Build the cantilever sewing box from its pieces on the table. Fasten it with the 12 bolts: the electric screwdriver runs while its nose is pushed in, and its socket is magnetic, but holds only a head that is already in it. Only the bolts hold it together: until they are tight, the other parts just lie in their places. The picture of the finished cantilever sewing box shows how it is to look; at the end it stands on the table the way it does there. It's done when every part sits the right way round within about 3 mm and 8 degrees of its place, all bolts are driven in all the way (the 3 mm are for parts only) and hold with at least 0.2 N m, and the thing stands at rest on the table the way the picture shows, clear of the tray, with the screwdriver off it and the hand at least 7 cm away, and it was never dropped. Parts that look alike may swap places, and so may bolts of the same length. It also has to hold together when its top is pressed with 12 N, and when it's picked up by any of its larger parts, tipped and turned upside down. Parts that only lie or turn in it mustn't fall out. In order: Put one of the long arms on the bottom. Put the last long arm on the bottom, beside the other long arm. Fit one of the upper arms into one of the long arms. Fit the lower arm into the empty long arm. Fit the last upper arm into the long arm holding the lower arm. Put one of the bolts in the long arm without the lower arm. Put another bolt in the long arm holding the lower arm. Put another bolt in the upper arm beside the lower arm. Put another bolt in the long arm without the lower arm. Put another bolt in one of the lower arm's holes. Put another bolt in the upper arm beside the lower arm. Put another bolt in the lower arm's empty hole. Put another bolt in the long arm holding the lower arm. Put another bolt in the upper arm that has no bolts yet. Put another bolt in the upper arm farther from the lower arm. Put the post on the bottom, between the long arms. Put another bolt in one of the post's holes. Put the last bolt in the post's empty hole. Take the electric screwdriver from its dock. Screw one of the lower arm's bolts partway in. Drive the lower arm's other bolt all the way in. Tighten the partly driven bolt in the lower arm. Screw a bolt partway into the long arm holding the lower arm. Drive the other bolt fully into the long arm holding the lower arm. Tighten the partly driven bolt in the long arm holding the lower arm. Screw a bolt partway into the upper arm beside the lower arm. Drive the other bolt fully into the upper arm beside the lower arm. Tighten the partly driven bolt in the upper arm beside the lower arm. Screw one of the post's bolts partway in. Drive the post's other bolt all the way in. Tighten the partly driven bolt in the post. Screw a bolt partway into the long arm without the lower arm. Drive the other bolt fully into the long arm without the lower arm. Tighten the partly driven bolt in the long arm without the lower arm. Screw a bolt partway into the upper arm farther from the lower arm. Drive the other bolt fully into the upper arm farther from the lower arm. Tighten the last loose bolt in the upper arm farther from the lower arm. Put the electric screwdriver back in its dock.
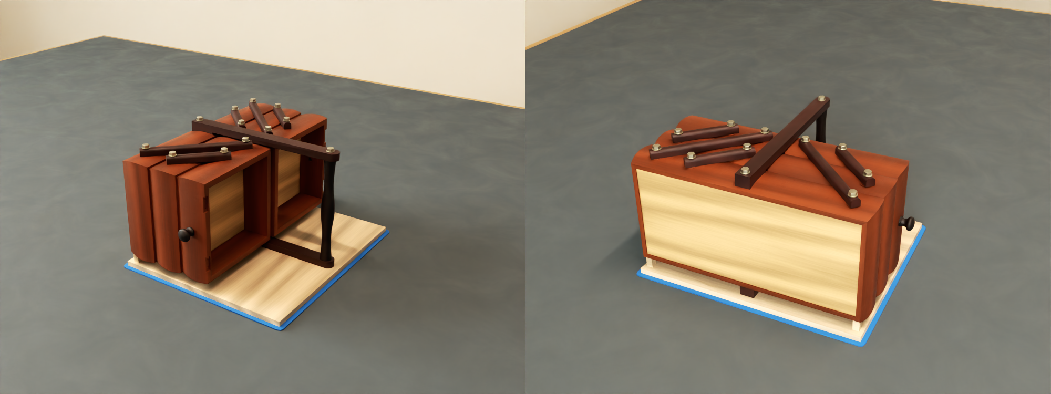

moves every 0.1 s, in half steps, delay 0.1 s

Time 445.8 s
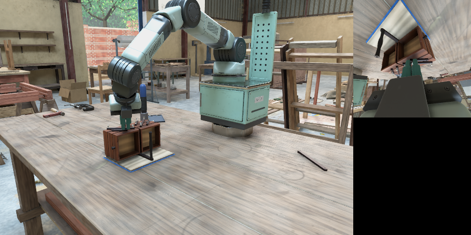C515 R456564467486585551404501473007e506469490

R500504500
hold
hold
R500502500
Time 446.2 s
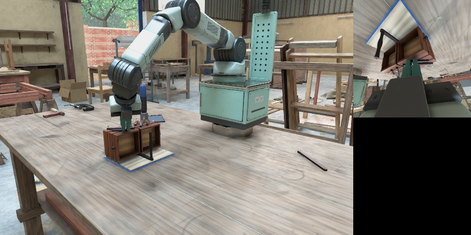C515 R456565467486585551404501473007e506470490

hold
R500502500
R500502500
R500504500
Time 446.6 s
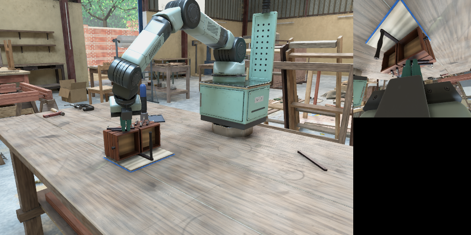C515 R456565467486585551404501473007e506470489

R500504500
R500504500
R500504500
R500504500
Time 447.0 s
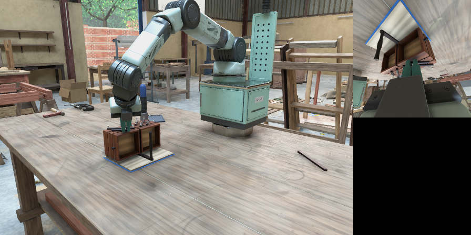C515 R456566467486585551404501473007e506470489

hold
hold
hold
hold
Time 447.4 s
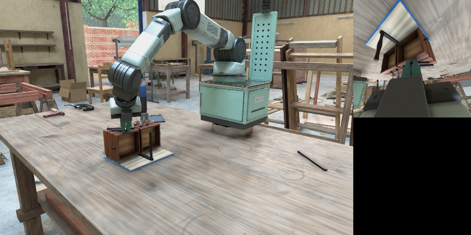C515 R456566467486585551404501473007e506471489

hold
hold
hold
hold
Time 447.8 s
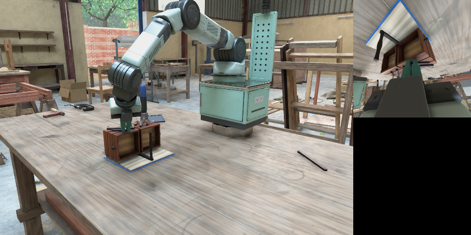C515 R456566467486585551404501473007e506471489

hold
hold
hold
hold
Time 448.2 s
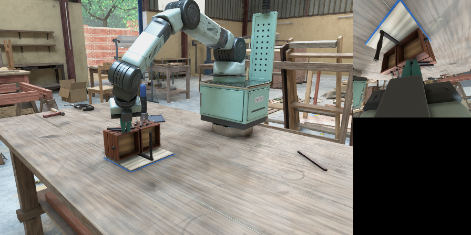C515 R456566467486585551404501473007e506471489

hold
hold
hold
hold
hold
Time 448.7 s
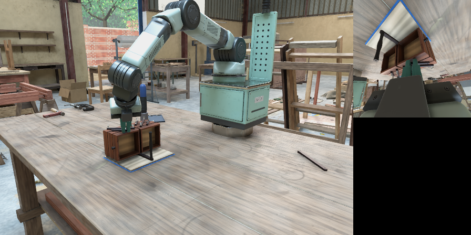C515 R456566467486585551404501473007e506471489

hold
hold
hold
hold
hold
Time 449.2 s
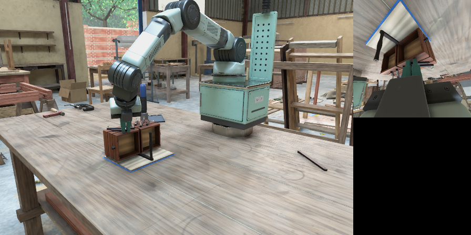C515 R456566467486585551404501473007e506471489

hold
hold
hold
hold
hold
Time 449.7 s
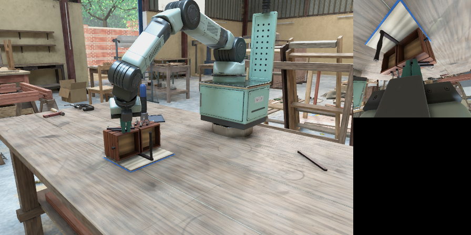C515 R456566467486585551404501473007e506471489

hold
hold
hold
hold
hold
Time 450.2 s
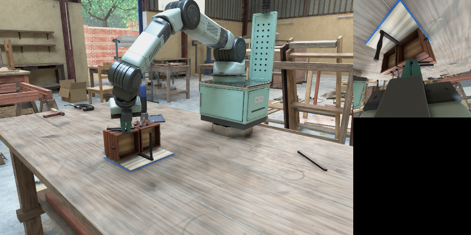C515 R456566467486585551404501473007e506471489

hold
hold
hold
hold
hold
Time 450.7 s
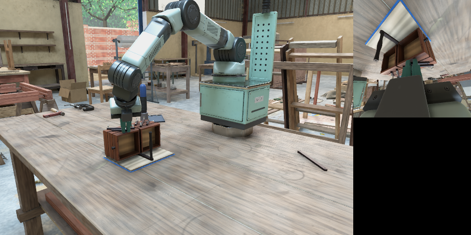C515 R456566467486585551404501473007e506471489

hold
hold
hold
hold
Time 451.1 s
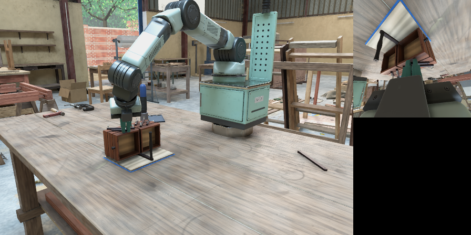C515 R456566467486585551404501473007e506471489

hold
hold
hold
hold
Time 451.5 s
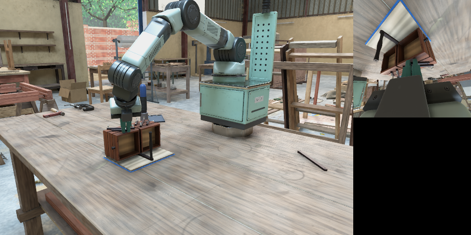C515 R456566467486585551404501473007e506471489

hold
hold
hold
hold
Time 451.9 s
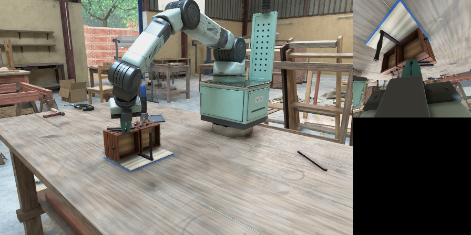C515 R456566467486585551404501473007e506471489

hold
hold
hold
hold
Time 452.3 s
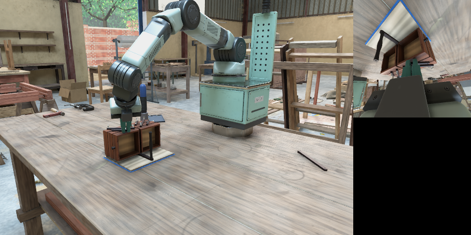C515 R456566467486585551404501473007e506471489

hold
hold
hold
hold
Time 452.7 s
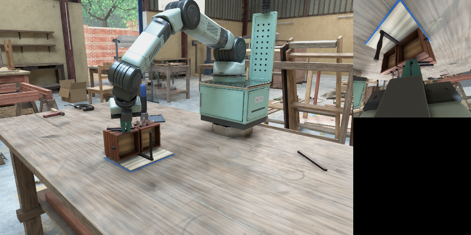C515 R456566467486585551404501473007e506471489

hold
hold
hold
hold
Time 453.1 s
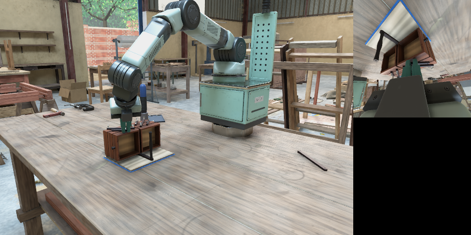C515 R456566467486585551404501473007e506471489

hold
hold
hold
R502498500
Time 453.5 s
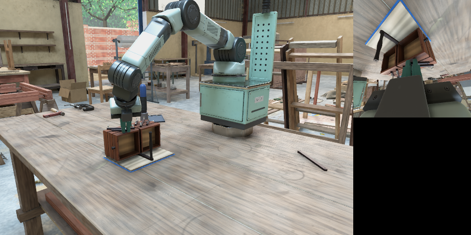C515 R456566467486585551404501473007e506471489

hold
R501498498500500500506
hold
hold
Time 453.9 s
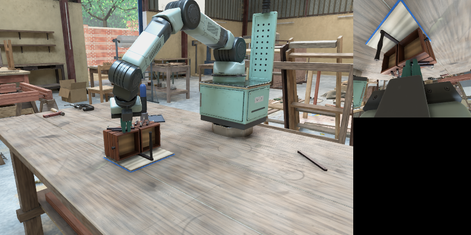C515 R456566467486585551404501473012e506470489

R500490500
R500476502
R510464516498504500500
R521458536498512500500
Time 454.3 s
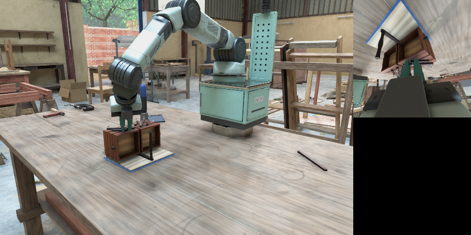C515 R456564466486585551404501473013e506469490

R537466561496522501500
R550478580496528499500
R555488592494534499500
R554490594492538500500
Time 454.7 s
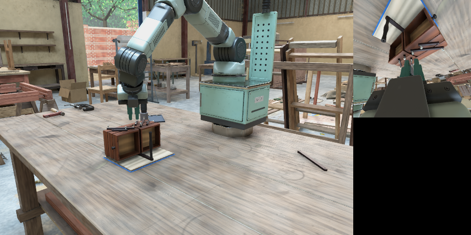C515 R463557478493586550401500486013e509455496

R550496595487544499500
R543502594485546499500
R538510596482548502500
R531516593479550507500
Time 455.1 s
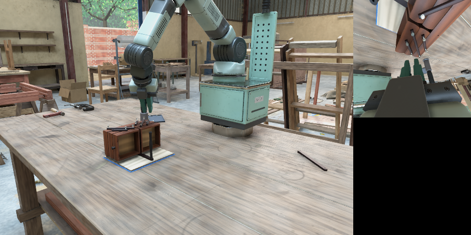C515 R473556498507590543401500516013e510442508

R524520593476552510500
R517522588474550512500
R509524590473548517500
R505526589472546519500
